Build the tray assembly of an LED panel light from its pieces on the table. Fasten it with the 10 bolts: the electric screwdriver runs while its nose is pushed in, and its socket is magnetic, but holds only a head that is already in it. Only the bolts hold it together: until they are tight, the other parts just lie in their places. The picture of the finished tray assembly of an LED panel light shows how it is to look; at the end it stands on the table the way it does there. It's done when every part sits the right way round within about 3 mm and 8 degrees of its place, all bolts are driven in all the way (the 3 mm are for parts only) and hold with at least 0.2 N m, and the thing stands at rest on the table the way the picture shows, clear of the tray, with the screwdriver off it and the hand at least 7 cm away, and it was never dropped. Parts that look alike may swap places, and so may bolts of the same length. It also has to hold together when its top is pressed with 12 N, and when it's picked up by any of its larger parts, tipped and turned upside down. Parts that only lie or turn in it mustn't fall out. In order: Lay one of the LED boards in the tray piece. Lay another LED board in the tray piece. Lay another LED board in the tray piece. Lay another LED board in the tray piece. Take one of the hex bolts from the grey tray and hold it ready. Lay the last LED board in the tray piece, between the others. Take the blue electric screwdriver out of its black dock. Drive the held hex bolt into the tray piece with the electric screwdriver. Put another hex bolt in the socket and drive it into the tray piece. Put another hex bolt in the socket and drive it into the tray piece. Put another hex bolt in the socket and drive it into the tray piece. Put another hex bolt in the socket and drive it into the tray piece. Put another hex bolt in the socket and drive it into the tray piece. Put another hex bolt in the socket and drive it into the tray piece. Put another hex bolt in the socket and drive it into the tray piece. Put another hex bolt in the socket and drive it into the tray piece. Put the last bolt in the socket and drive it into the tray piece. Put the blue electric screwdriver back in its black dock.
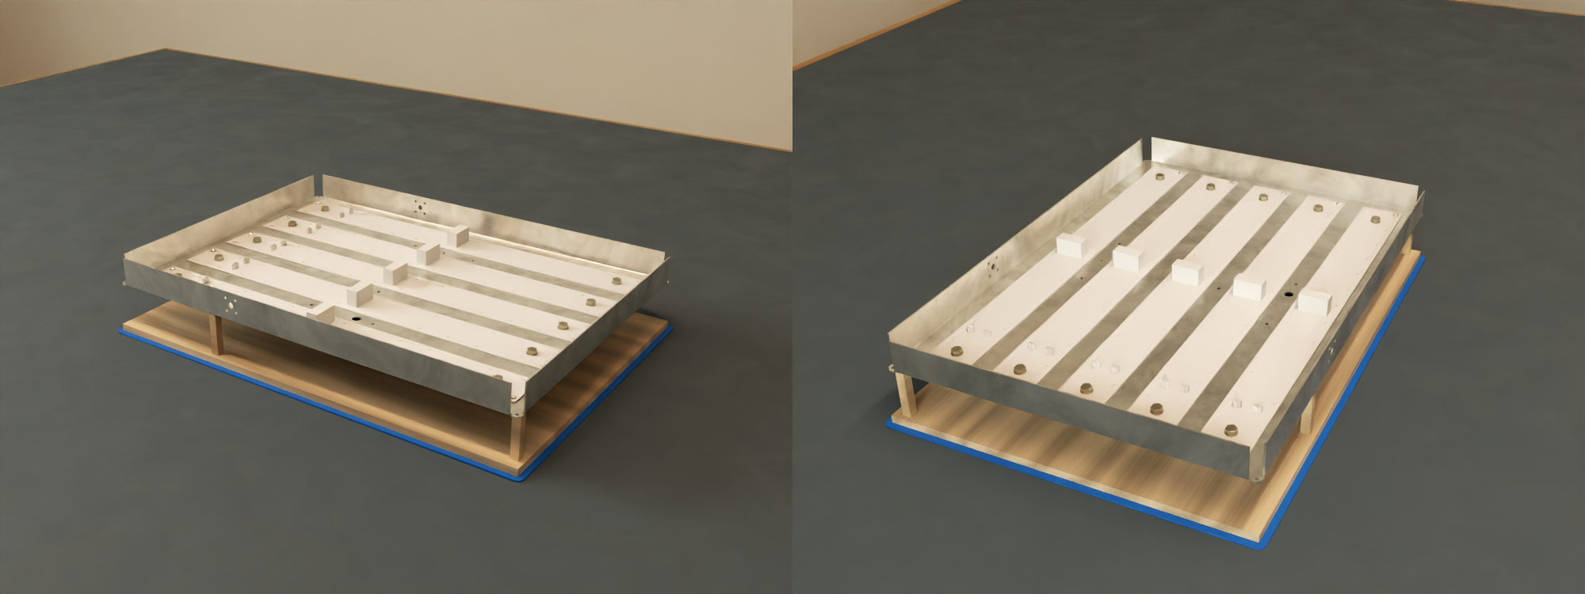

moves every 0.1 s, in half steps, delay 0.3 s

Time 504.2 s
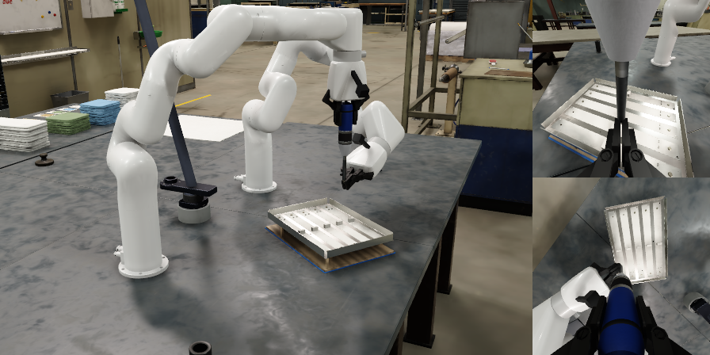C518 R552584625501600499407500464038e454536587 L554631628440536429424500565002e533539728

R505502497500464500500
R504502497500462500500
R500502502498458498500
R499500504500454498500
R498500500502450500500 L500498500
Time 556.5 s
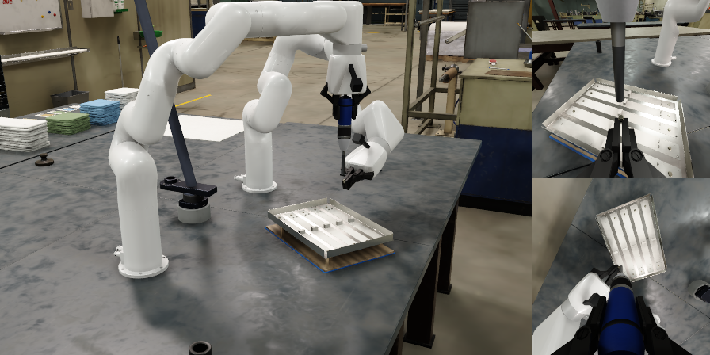C518 R551580625500600499401500485038e455536588 L554631628440536429424501564002e530536721

hold
L500498500
hold
hold
hold
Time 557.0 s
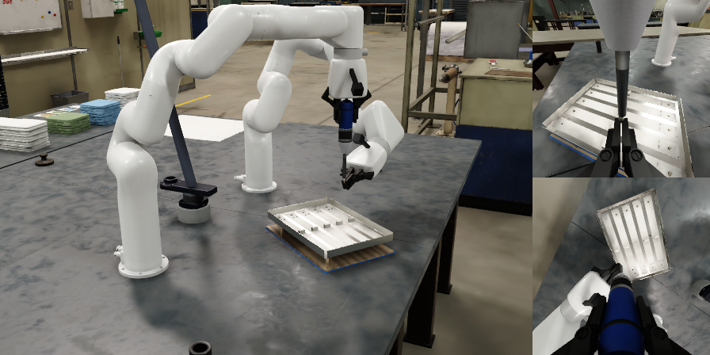C518 R552582626500600500401500485038e454536588 L554631628440536429424501564002e530536721

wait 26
R502502498
R503504495
R501504496
R500502500
R498502502500498500500
R498502502500496500500 L500500500
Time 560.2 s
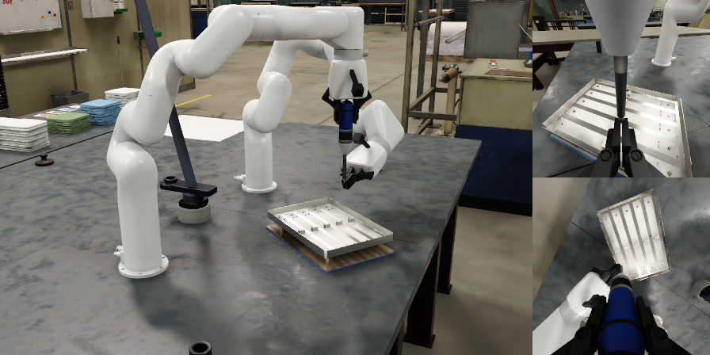C518 R552583625500600499401500485038e454536588 L554631628440536429424501564002e530536721

R496502503500490500500
R497500505500486500500
R497500505500480502500
R499500504500476502500
R502500500500474500500
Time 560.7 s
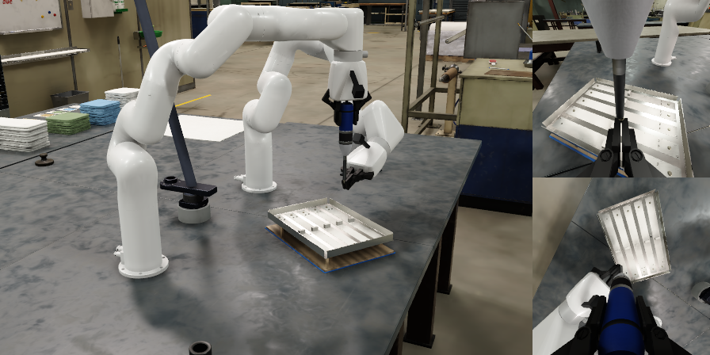C518 R552584625501600499402501480038e454536587 L554631628440536429424501564002e530536721

R504500499500472500500
R505500497502470500500
R505500495500466500500
R504500497500464500500
R502500500500462500500 L500498500500502502500
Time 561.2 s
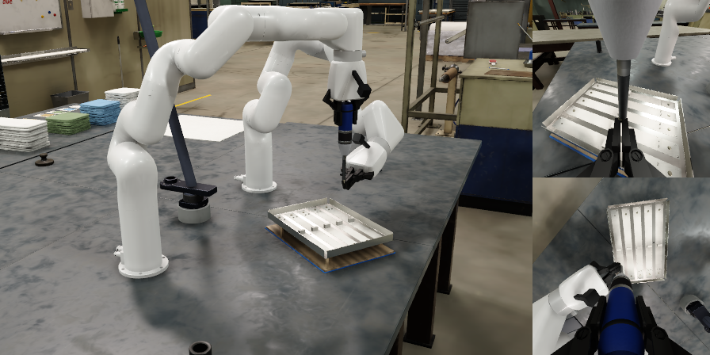C518 R552584626500600500409500459038e455536587 L554631628440536429423501564002e530536721

R502498498500460500500 L500500500
R500498498500458498500
R496498503500452498500
R497496505500448498500
R499496504500442500500
